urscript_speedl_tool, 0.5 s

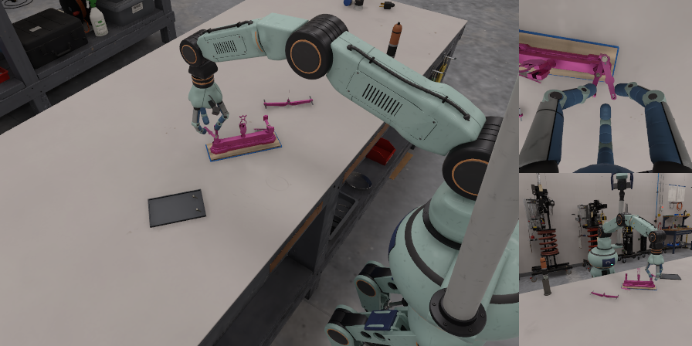R -156 750 908, 0 100 0, -100 0 9, 32, tips 0 -24 146, 21 12 146, -20 12 146. Base. Camera 836, 0 73 69, 100 1 0

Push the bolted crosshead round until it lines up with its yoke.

speedl(in_tool([-0.002, -0.003, 0.000, 0.00, 0.00, 0.04]), a=5)
rq_move(200)
set_thumb([0.000, 0.000, 0.000])
set_index([0.002, -0.002, 0.000])
set_middle([0.000, 0.000, 0.000])
set_base([0.000, 0.000, 0.000])
